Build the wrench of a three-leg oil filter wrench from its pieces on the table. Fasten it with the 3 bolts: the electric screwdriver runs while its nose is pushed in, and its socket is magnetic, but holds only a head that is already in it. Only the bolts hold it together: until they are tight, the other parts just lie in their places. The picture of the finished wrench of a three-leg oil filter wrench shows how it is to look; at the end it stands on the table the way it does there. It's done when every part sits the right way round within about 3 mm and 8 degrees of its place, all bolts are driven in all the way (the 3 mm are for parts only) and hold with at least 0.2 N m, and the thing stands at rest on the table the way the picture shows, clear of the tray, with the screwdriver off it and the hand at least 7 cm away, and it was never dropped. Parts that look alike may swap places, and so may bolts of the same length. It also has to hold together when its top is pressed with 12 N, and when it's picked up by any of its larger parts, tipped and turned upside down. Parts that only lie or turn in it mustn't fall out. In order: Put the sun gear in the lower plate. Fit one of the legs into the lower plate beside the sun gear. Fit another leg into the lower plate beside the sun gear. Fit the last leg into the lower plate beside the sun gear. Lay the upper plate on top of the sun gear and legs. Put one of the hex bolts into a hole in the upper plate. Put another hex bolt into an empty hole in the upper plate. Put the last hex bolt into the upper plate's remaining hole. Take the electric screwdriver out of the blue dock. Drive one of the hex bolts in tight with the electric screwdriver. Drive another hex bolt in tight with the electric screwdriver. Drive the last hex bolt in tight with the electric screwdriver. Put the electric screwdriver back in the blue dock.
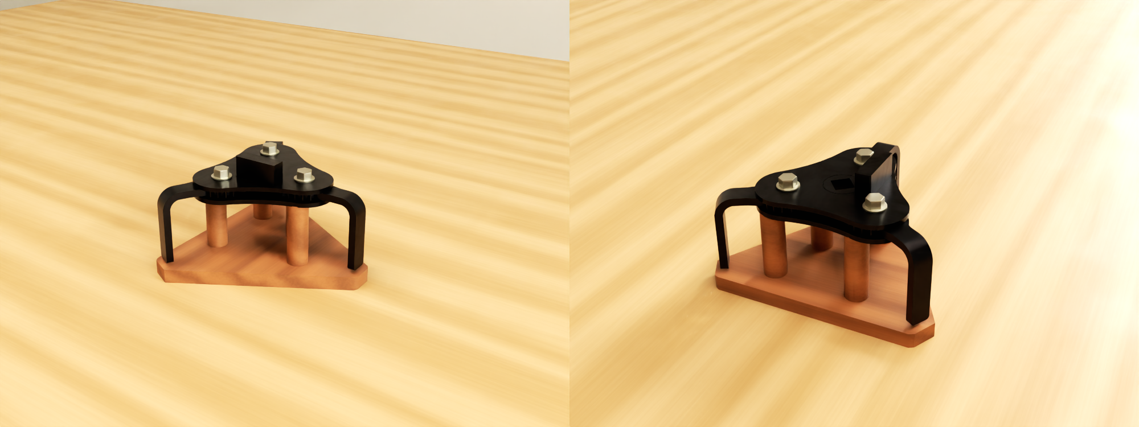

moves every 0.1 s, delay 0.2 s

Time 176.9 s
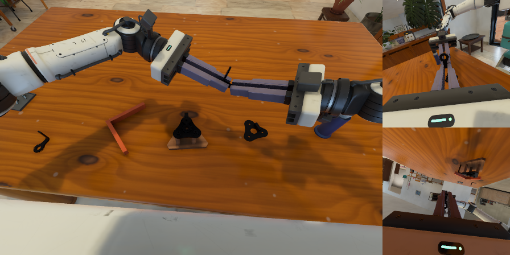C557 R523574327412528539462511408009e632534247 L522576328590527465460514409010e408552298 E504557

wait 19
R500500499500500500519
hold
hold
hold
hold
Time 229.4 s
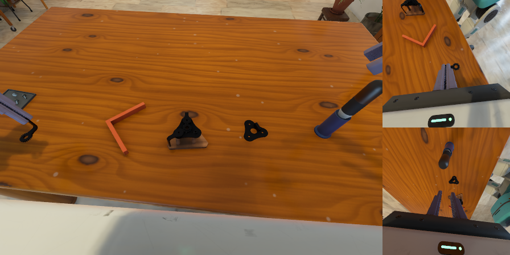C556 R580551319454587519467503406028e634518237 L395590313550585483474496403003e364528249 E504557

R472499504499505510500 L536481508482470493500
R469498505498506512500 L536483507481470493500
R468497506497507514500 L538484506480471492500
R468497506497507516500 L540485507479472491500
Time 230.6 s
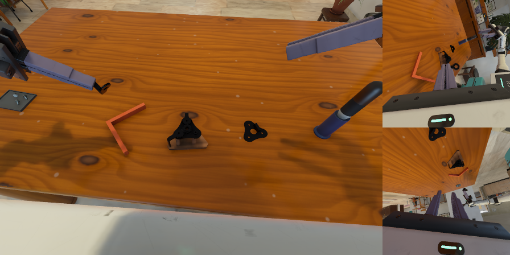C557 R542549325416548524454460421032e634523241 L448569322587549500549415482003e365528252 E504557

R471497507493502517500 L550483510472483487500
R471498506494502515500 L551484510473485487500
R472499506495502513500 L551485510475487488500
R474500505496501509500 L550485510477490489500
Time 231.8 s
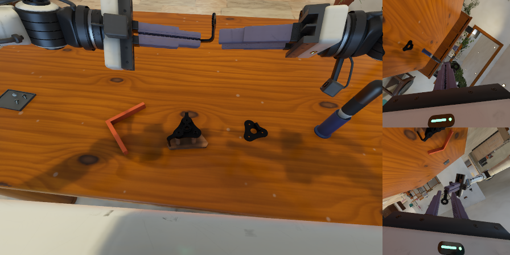C557 R512548332404517523471432432032e626528260 L505549331598518513504427569003e381520279 E504557

R492501502
R493501502
R495501501
R497501501
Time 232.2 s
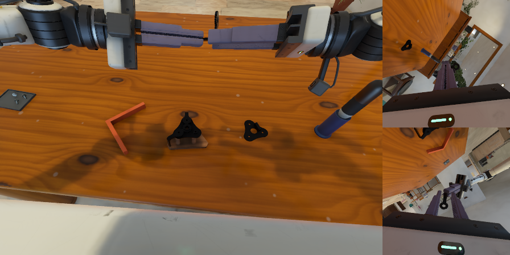C557 R507549333404517523471432432032e625528263 L505549332598517513504427569003e381520279 E504557

R499500500500500500468
hold
hold
hold
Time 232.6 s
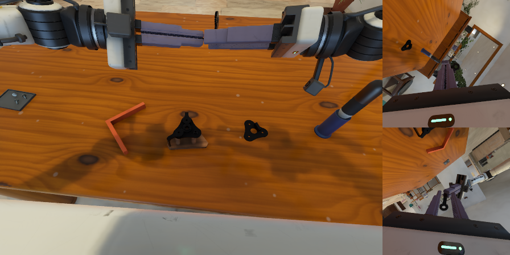C557 R506549333404517523471432432032e624528263 L505549332598517513504427569003e381520279 E504557

hold
hold
hold
hold
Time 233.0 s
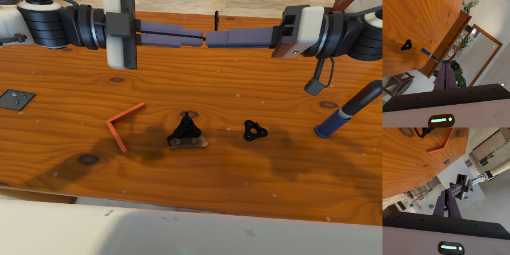C557 R506549333404518524471432433010e624528263 L505548331598517513504427569003e381520279 E504557

hold
hold
hold
L500501501500499501500
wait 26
L501501501500499500519
hold
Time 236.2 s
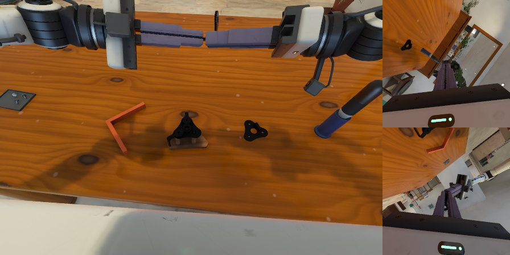C557 R506549333404518524471432432010e624528263 L505548331598517513504427569003e380520278 E504557

hold
L500500500500500501500
hold
hold
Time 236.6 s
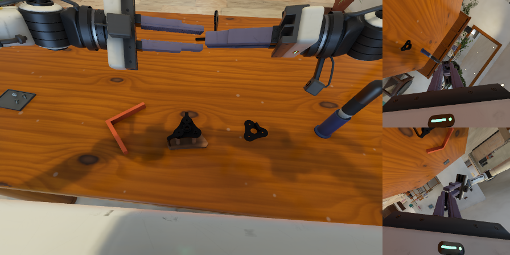C557 R506549333404517523471432432010e624528263 L505549332598517513503427569022e381520279 E504557

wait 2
L499500499
L492499498
R501500500 L482498498
R507499498 L475496497
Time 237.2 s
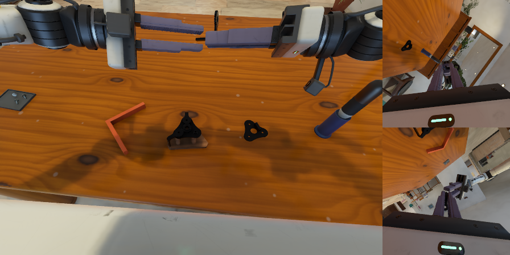C557 R506549333404517523471432432010e624528263 L505549331598518513504427569022e380520277 E504557

R514498496 L471495496
R521499493500500497500 L466495495503501504500
R523503488500499491500 L460496494507503509500
R519513481501497480500 L456498493512505516500e487493472
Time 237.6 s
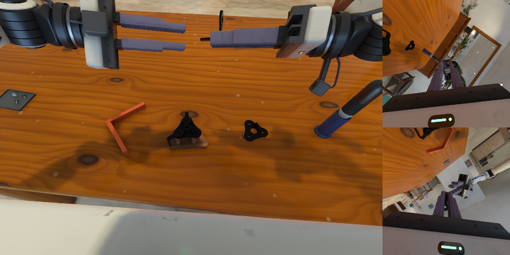C557 R511549332404518524471432432010e627527259 L493547330597518514504427568022e373519268 E504557

R515524477501495471500 L454501494516507522500e489498475
R511531477500494466500 L453504496518509525500
R508533478499493464500 L454506498517510526500
R506533479498492464500 L454507498516512526500
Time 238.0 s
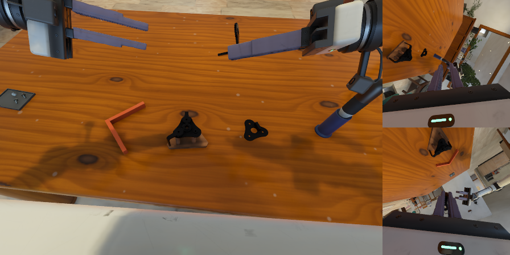C556 R519555323414547520454446430010e627512254 L473546327591540512529419551022e368516257 E504557

R503532479497491465500 L453507497516515525500
R501532479497490466500 L451506497514516525500
R499533479496489467500 L449505497512516524500
R498535480494488467500 L451503498509514519500e501492497
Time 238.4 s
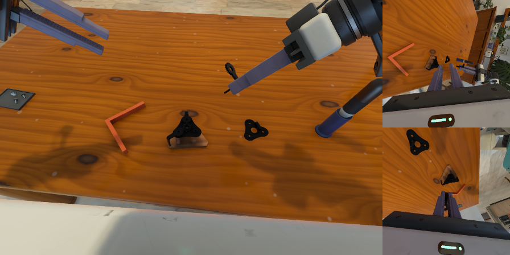C556 R521569314449586509441473424010e610491263 L452550325572569509566428522022e368514254 E504557

R497536481493488468500 L456501498506511514500
R493537484493489471500 L467501497503507509500
R491537488493490475500 L478501498501503504500e497507498
R491528494496494485500 L489500499
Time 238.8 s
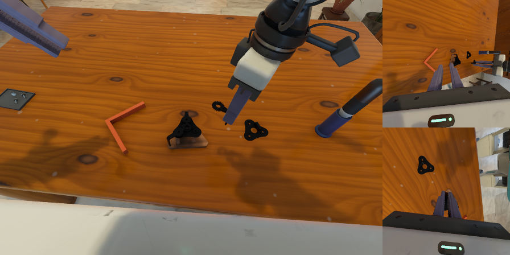C557 R521585305497600495448494415010e577482278 L431551324554584507584446501022e368513252 E504557

R493517499499497494500
R497509501
R498505500499500500500
R498503500
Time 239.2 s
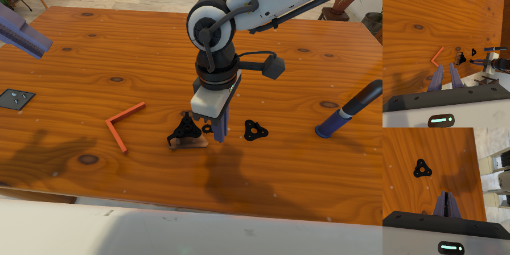C556 R517596303518598490454499411010e562487284 L427552324552585507585448499022e367515252 E504557

R499502500500500500500
hold
hold
hold
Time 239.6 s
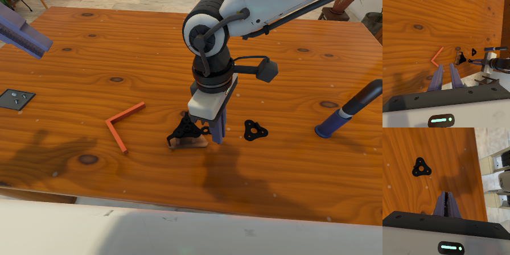C557 R517598303518598490454499411010e562488285 L427552324552585507585448499022e367515252 E504557

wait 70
R498500501
R493501503
R489503504
R488506505500501499500
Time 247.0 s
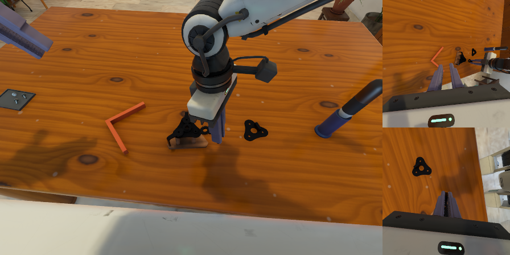C556 R515598304517598490454499411010e560488285 L427552324552585507585448499022e367515252 E504557

R490507504
R494507502501500500500
R497506502
R499505501
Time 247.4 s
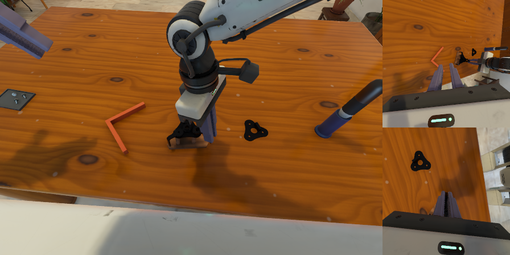C557 R511601306518598490453500412010e556491287 L427552324552585507585448499022e367515252 E504557

R500503501
R500502501
R500502500
hold
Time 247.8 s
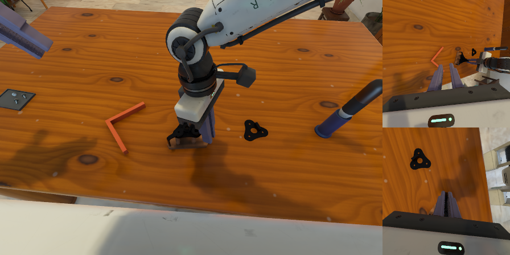C556 R511602306518598490453500412010e555492287 L427552324552585507585448499022e367515252 E504557

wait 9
R500502500
R499502500
R499502501
R499502501499498500500
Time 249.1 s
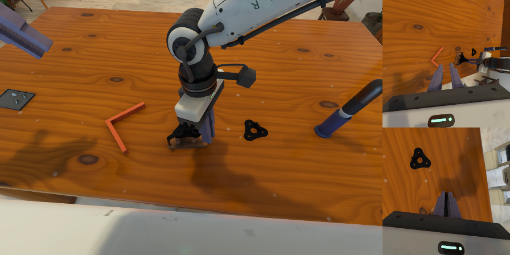C556 R511602306518598491453500412010e555492288 L427552324552585507585448499022e367515252 E504557

R499502500500499500500
R498501500501503501500
R498501500501503502500
R498502501501500502500e500498498
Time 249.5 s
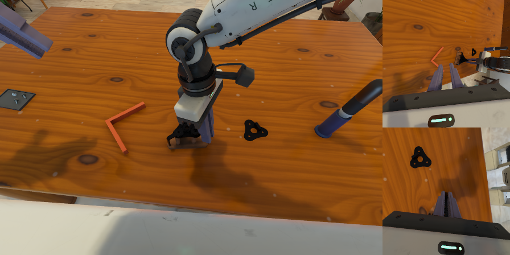C556 R510603306517598491454500411010e555492288 L427552324552585507585448499022e367515252 E504557

R498502502501499502500
R498502501501499503500
R500503501502499504500
R500503500503500505500
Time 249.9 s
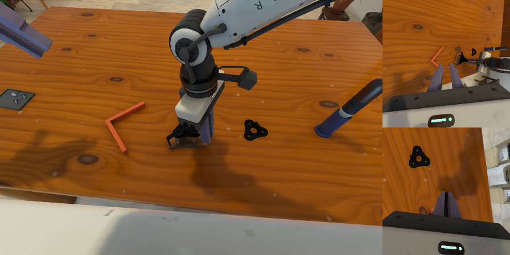C556 R510603307514599492453499412010e557491287 L427551324552585507585448499022e367514252 E504557

R501502500503500505500
R501502500502500505500
R501502500502500504500
R500502501502498504500
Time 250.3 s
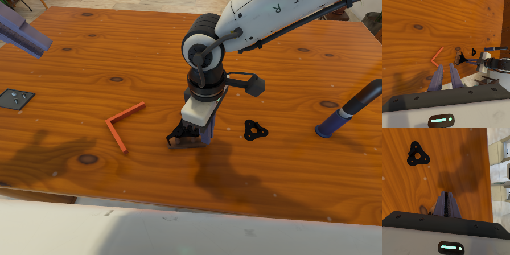C557 R510604307506600496454499411010e562490286 L427551324552585507585448499022e367514252 E504557

R499502500501499503500
R499502499501503502500
R499502500
R500501500500500500500
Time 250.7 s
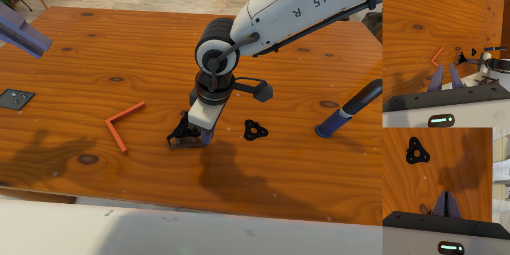C557 R510605307501600498454499411010e564489286 L427551324552585507585448499022e367514252 E504557

R500501501499498500500
hold
hold
R500501500
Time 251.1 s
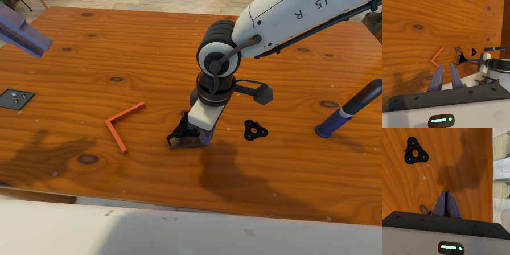C556 R510605307500600498454498411010e564490286 L427551324552585507585448499022e367514252 E504557

hold
hold
R500501500500500499500
hold
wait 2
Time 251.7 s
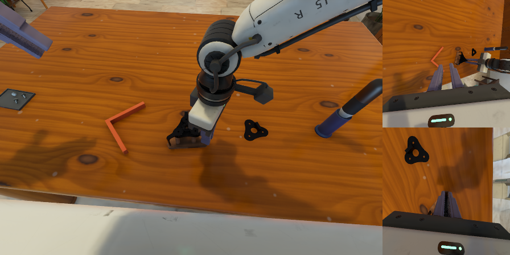C556 R510605307500600499454499411010e564489286 L427551324552585507585448499022e367514252 E504557

hold
R500501500500501500515
R500501500500501500512
hold
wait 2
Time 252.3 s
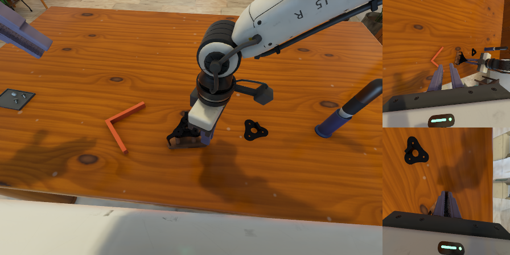C556 R510605307500600499453499412010e564489286 L427551324552585507585448499022e367514252 E504557

hold
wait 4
R500499500
R500493500
R500486500500500500506
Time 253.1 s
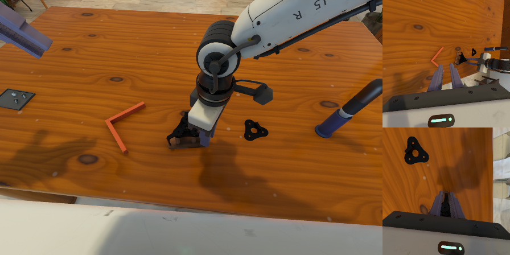C557 R510605307500600499453499412022e564489286 L427551324552585507585448499022e367514252 E504557

R500479501
R500475501
R500478500
R499484499
